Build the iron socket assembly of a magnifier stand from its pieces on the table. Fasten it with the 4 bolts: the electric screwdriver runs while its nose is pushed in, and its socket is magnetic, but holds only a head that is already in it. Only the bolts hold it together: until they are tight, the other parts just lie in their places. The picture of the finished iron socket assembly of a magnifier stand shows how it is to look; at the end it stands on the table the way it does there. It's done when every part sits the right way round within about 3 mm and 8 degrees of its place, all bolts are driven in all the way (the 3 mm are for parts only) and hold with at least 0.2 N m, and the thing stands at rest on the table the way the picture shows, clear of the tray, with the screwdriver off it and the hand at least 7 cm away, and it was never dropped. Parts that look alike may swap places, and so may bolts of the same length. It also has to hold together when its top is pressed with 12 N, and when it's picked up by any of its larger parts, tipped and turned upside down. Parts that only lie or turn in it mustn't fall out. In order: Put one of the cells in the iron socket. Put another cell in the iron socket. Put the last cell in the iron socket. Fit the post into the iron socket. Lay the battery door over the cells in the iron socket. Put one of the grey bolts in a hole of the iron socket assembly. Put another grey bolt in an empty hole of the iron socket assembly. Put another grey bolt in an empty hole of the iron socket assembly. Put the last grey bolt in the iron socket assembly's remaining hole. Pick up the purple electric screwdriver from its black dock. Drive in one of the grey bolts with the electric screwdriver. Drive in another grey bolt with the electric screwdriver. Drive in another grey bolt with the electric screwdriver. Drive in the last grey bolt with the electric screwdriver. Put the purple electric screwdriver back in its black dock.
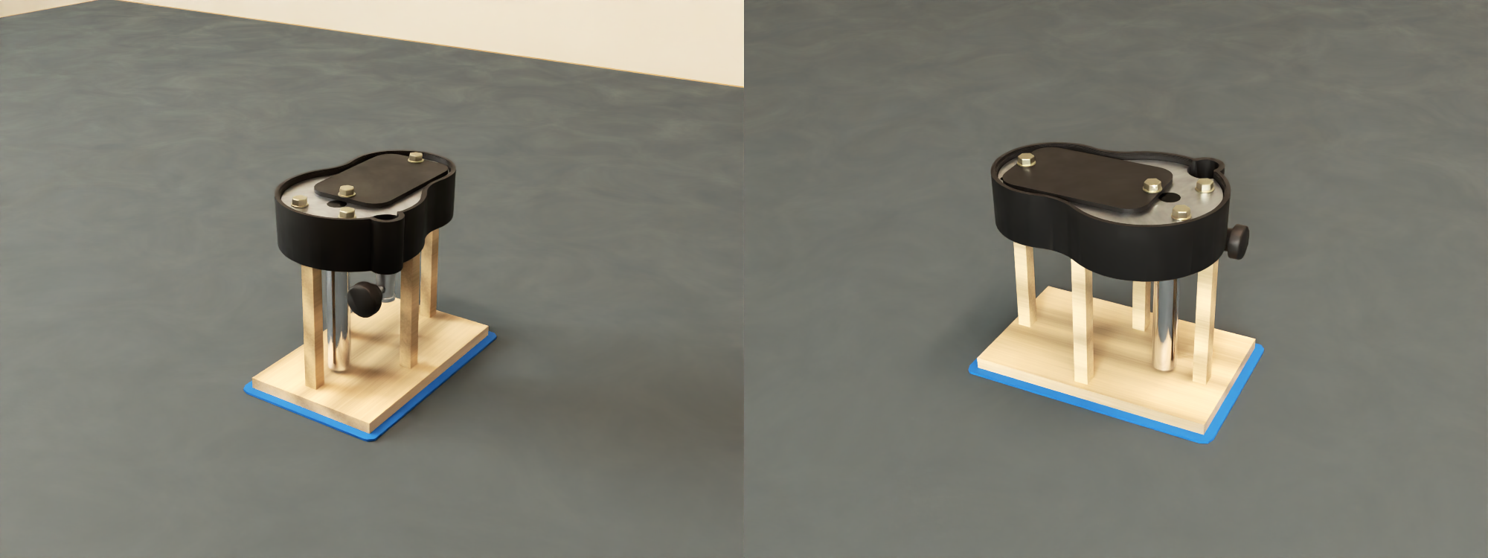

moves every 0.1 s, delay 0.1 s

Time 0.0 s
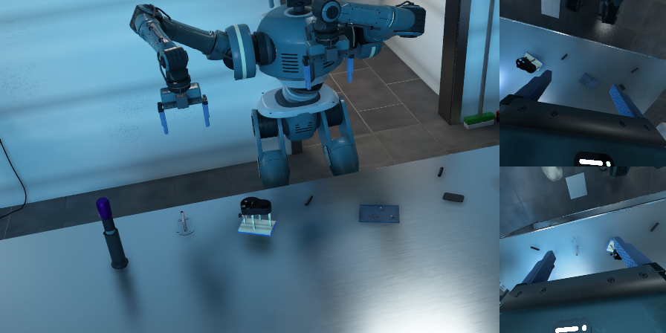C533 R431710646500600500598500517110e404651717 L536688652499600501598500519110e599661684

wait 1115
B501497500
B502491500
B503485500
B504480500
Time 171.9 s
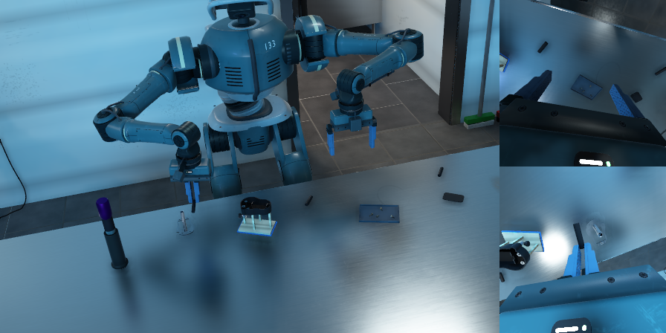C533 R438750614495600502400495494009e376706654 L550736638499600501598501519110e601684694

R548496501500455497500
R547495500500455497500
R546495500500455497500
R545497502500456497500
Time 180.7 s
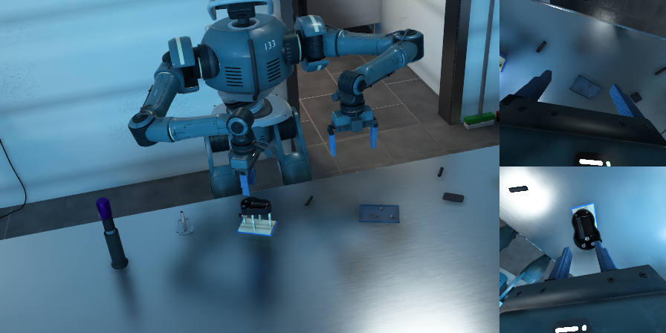C533 R474746616501600499469500405044e405704640 L551737638499600501598500519110e602684694

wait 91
R500496500 L500496500
R498492500 L499493499500500500493
R487490500 L495491500500503500500
R473492499 L490493502500506500481
R459493499 L482505504500510500500e495498492
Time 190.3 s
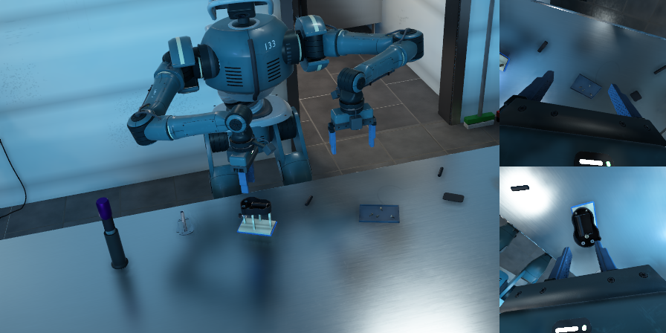C533 R472743616501600499469500405044e403703640 L550734638499600501598501517103e601683694

R450494500 L476519505500513500477
R446495500 L473527505500515500500
R445496500 L473529505500516500476
R446495499 L473528505500516500500
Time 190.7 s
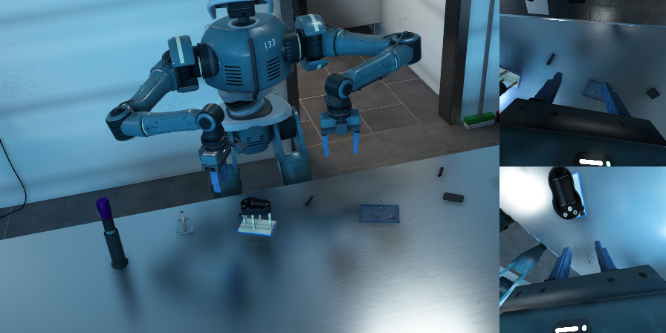C533 R452740615501600499469499405044e386701647 L540740640500600501600500499071e598685689

R446495499 L473528505500516500477
R446495499 L473527506500516501500
R447495498 L472526506500515501484
R454496498500500501500 L477526505500512500500e485510485
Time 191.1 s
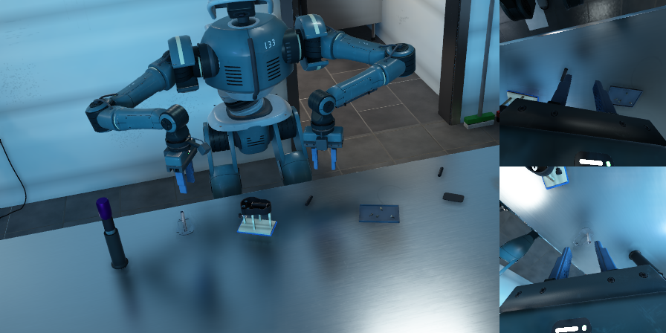C533 R428738615501600499469499405044e369699659 L529753643500600501597501475039e593690682

R462497499e483496519 L483527504500510500500
R474498500 L489525502500507500500
R484497499 L493524501
R492500499 L497520501
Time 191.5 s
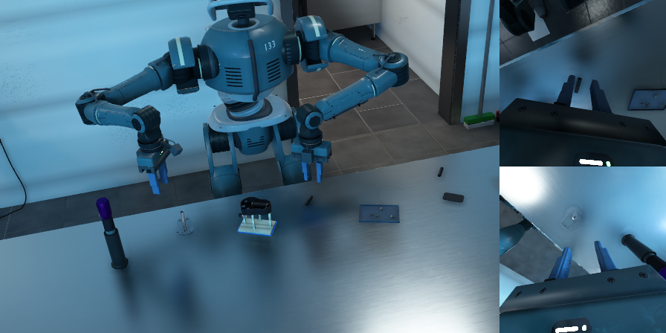C533 R412736614500600499470499405044e361697667 L520764644500600502592501460030e587694676

L500512500500500500503
L501505500
L500502500499500501495
L500500500
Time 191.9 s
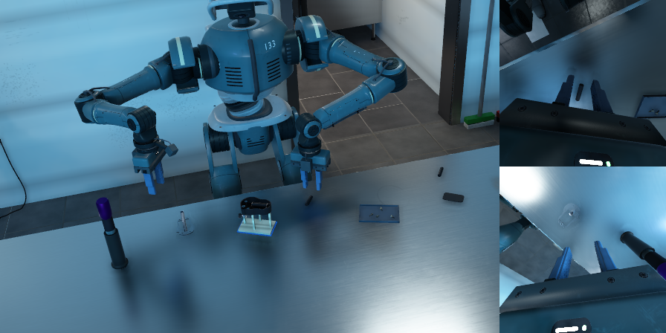C533 R409736614500600499469499405044e361697668 L520770644500600502591501459033e586698676

L500500500500500500500
hold
hold
hold
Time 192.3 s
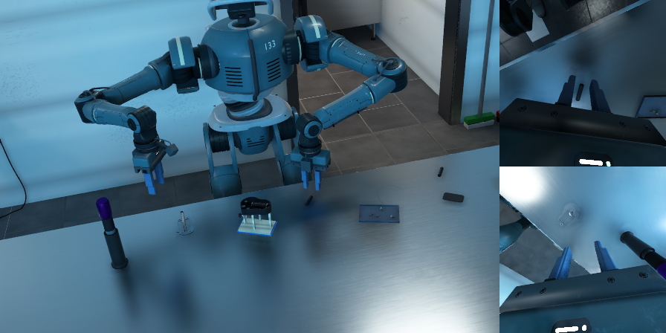C533 R410736614500600499469499405044e361697668 L520770644500600501591501459028e586698676

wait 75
L500500500500500500503
L499501498498500501500
L498503495495501502494
L498506492491501504500
L497509490489500505500
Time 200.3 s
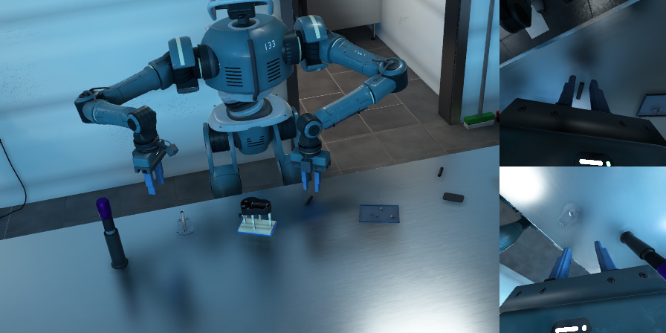C533 R409736614500600499469499405044e361697668 L519771643497600496591501459022e586698676

L498510494493500504500
L500511498
L500509499499500500500
L500506500
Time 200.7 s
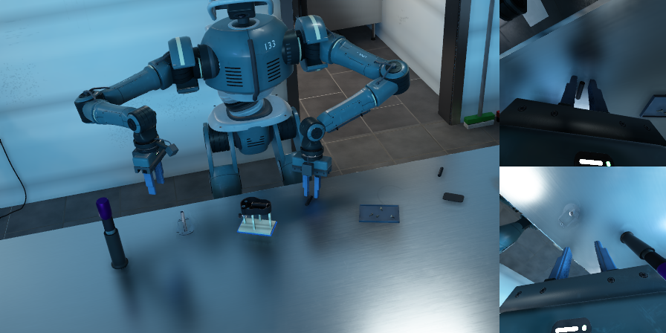C533 R410736614500600499469499405044e361697668 L519776641493599487591501459022e588701679

hold
hold
hold
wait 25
L500502501500500500478
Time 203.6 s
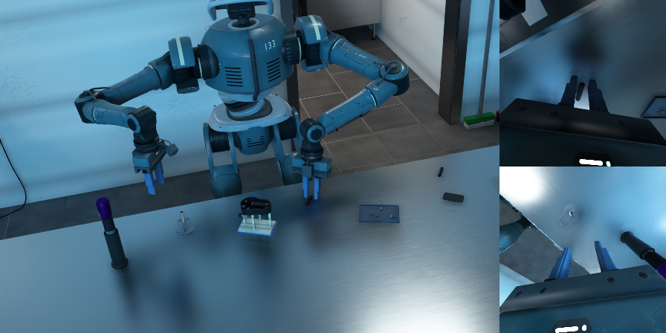C533 R409736614500600499469499405044e361697668 L519776641493599487591501458022e588702679

hold
hold
hold
hold
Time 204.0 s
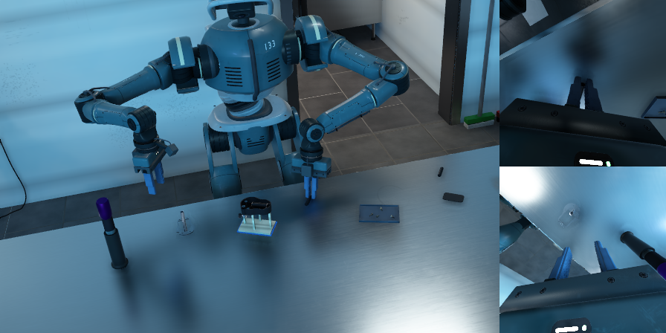C533 R409736614500600499469499405044e361697668 L518776641493599487591501458009e588702679

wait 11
L501498499
L502492499
L500480499
L499471500
L498460499501499500500
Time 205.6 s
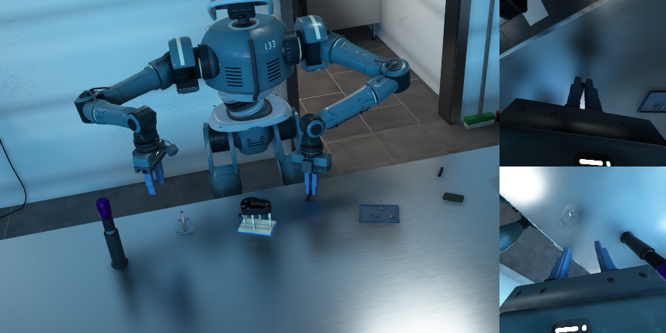C533 R410736614500600499469499405044e361697668 L519770641493599486591501458009e589700679

L497453498501496500500
L487458491502487501500
L475470483504476502500
L465483476505466503500
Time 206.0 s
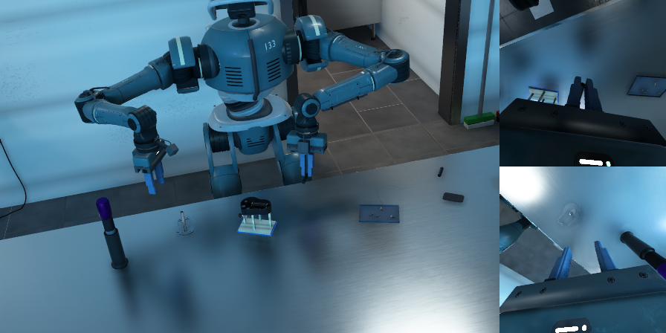C533 R410736614500600499469499405044e361697668 L515753638494599488596503472009e588692677

L459493473505459503500
L459498473505457503500
L460499472505456502500
L460499472505456502500
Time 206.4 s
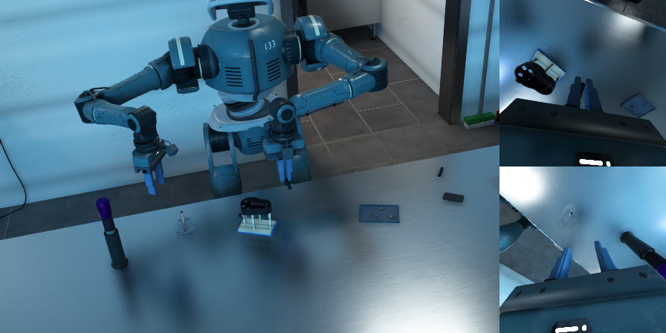C533 R409736614500600499469499405044e361697668 L498749626496600493594506532009e570691665

L459499473504456501500
L462498474503458500500
L463498475503460500500
L472503480502468499500
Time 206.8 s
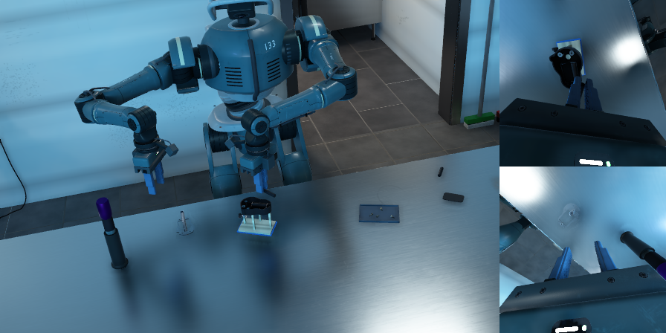C533 R409736614500600499469499405044e361697668 L481748614498600499555502583009e547692658

L480509486501478499500
L490512493499488500500
L497511497499496500500
L500507499
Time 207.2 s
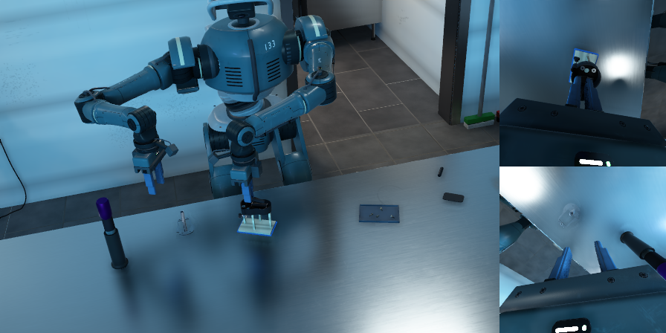C533 R409736614500600499469499405044e361697668 L473752609499600500529500596009e532694657

hold
hold
hold
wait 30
L500502499
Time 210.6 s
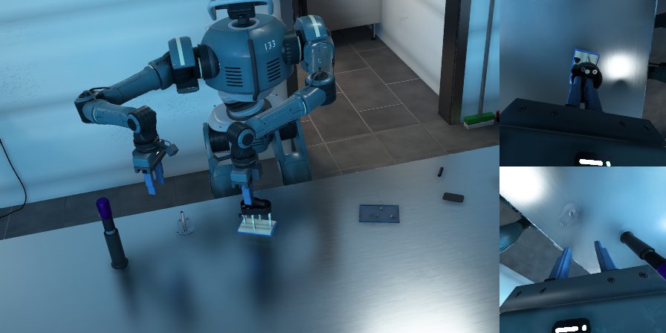C533 R410736614500600499469499405044e361697668 L474753609500600500530500596009e531695657

L499504499500499500500
L499507500
L499508500
L500507499
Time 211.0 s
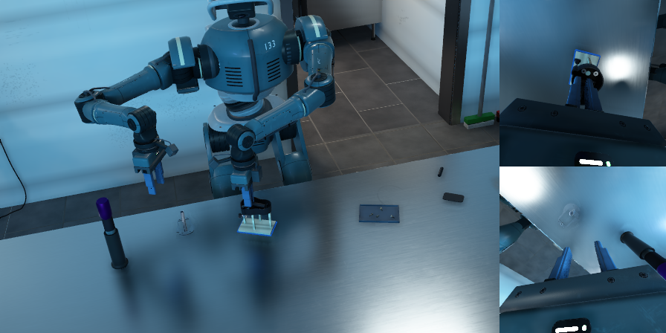C533 R409736614500600499469499405044e361697668 L473755609500600500529500596009e531695657

L501505499
L502504499
L502504499
L502504499
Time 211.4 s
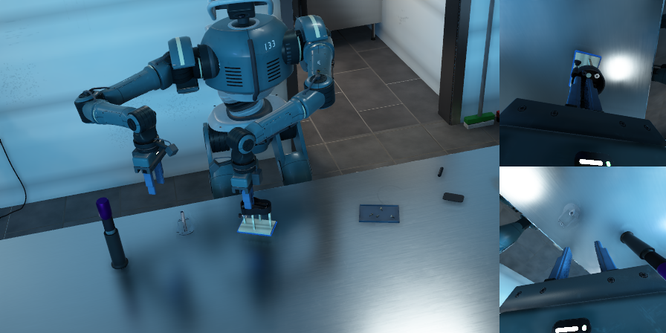C533 R409736614500600499469499405044e361697668 L473757609499600500529501596009e530697657

hold
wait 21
L502502500500499500514
L502502500500499500503
L502501500
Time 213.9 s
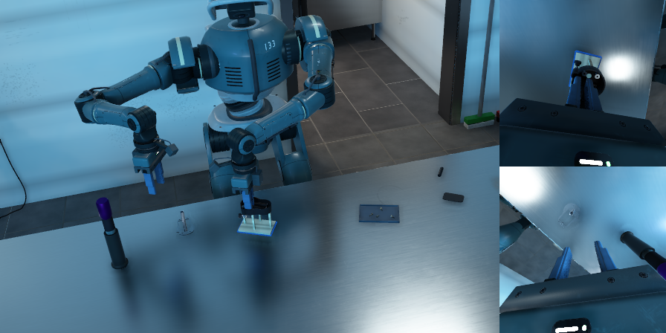C533 R409736614500600499469499405044e361697668 L473758608499600499529501596012e531697657

L501498499
L500492500
L499484501
L499480501
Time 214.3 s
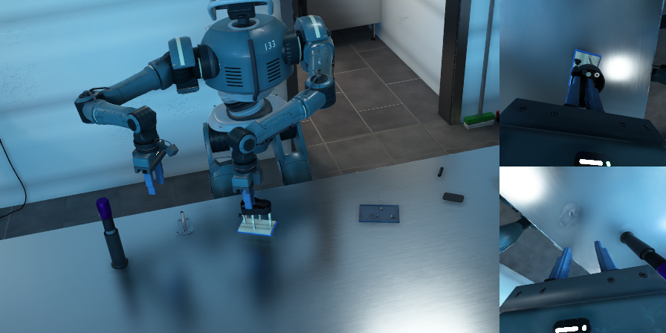C533 R410736614500600499469499405044e361697668 L474756609499600500528500596012e531696657

L500482500
L500485499500500500532
L500487499
L500489500
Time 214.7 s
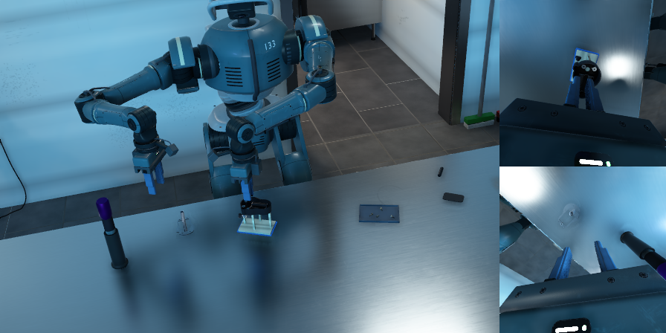C533 R410736614500600499469499405044e361697668 L473748609499600500528501596012e532692657

hold
hold
hold
hold
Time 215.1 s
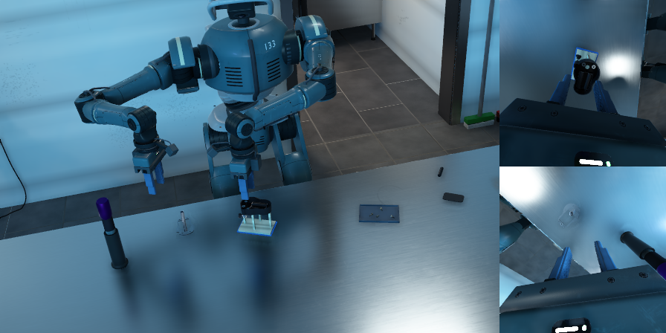C533 R410736614500600499469499405044e361697668 L473745609499600500528501596044e532691657

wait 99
L500499500
R500498500 L500496500
R499496500 L500491500
R499496499 L506488502500495500500
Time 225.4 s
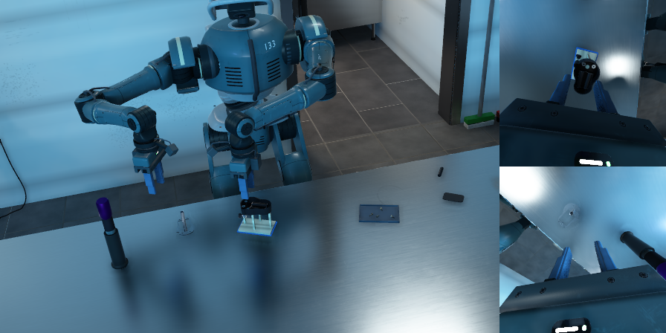C533 R409736614500600499469499405044e361697668 L473744609499600500528501596044e532690657

R499499499 L514487505500488500503
R500502499 L528492510500477500500
R499505500 L542500515500465500494
R499504500 L550506518501457500500e556498508
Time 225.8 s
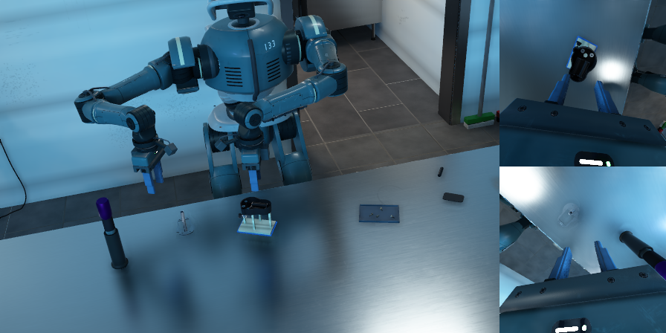C533 R409736614500600499469499405044e361696668 L482740612499600499503501600047e540688657

L552508519501455500494
L553508519501454500500
L552509519501454500500
L552508520501453500500
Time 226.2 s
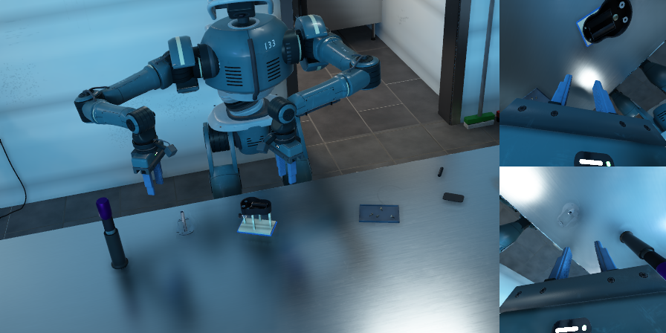C533 R409737614500600499469499405044e361696668 L505743620500600499440501580040e564687662

R500500500 L552507521501453500497
L553507521501454500507
L554508521501454500500
L555508521501453500500
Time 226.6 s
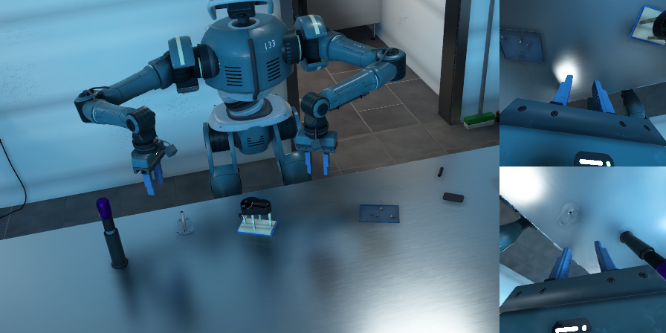C533 R409737614500600499469499405044e361696668 L528746630500600499402500522037e584689674

L556508520501453499500
L554508520501454499500
L553509520501454500497e528500542
L553508520500454500507
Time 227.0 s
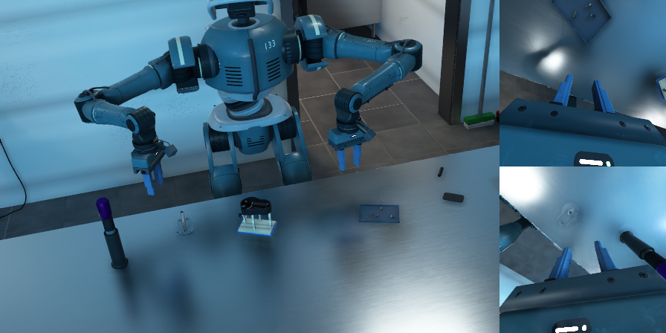C533 R409737614500600499469499405044e361696668 L552750639501600500411501454036e600691692

L553507520500454500500
L553507521501454500500
L552507521501454499497
L552508520500454499507
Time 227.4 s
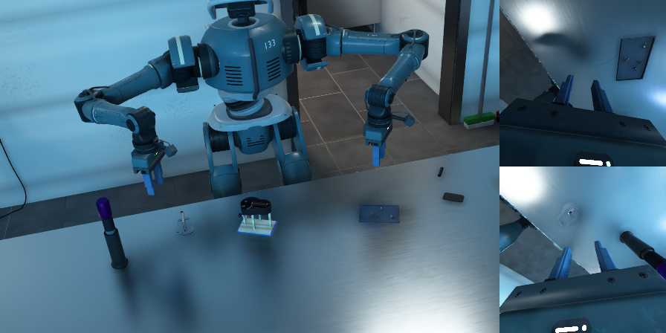C533 R409737614500600499469499405044e361696668 L574753648500600501462501407034e610691711

L553508519500454500500
L553507519500455500500
L553506520501455500500
L554506520501454500500
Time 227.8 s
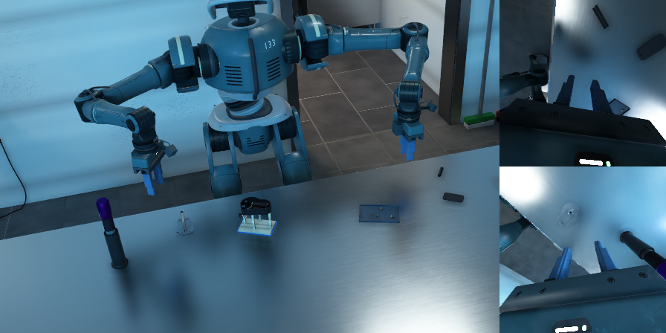C533 R409737614500600499469499405044e361696668 L597756657500600501530501405031e613692728

L555507520500454499497
L550509518500458499507
L541510515500464499500
L528516509500475500500
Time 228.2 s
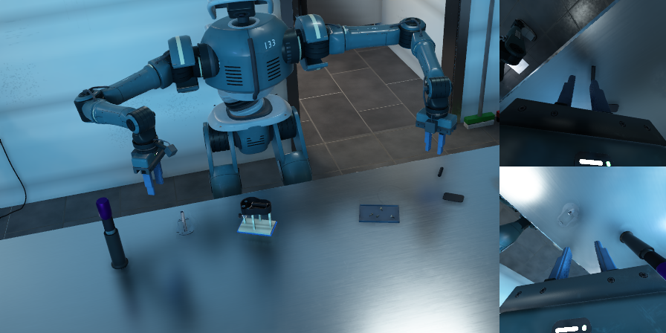C533 R409737614500600499469499405044e361696668 L619760665499600501582501443028e613691738

L515523505500487500500
L505522502
L501516501500499499500
L500509500
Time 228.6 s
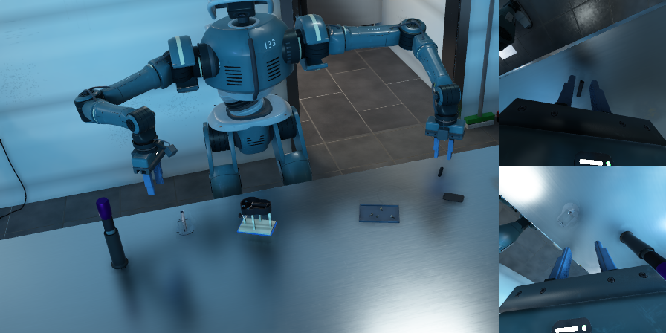C533 R409737614500600499469499405044e361696668 L625768667499600501591501459028e613692738

hold
hold
hold
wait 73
L499500500500500500496
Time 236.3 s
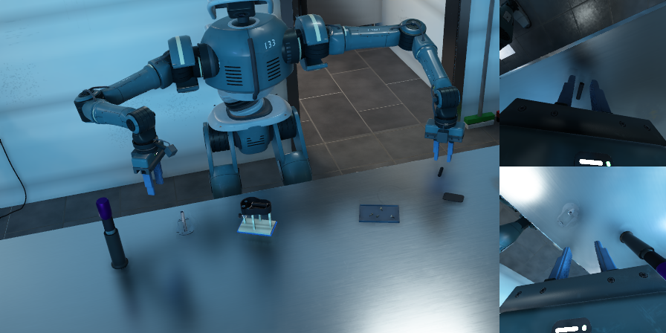C533 R409737614500600499469499405044e361696668 L625770667500600501591501459028e613693738

L499501499500502500500
L498502496500506500489
L496502491500512500500
L494503487500517500491
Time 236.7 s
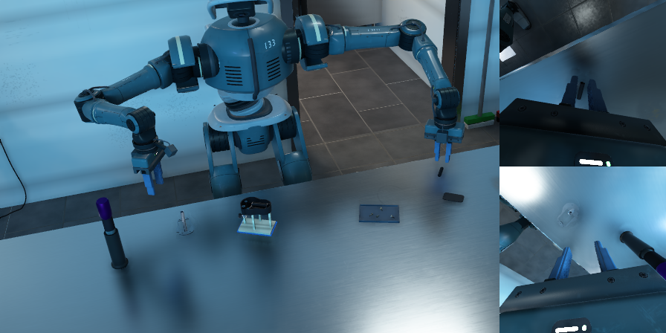C533 R409737614500600499469499405044e361696668 L624770666500600501590501456015e613693737

L493503486500519500500
L493503485500520500495
L496505489500515500500
L498507495500507500500
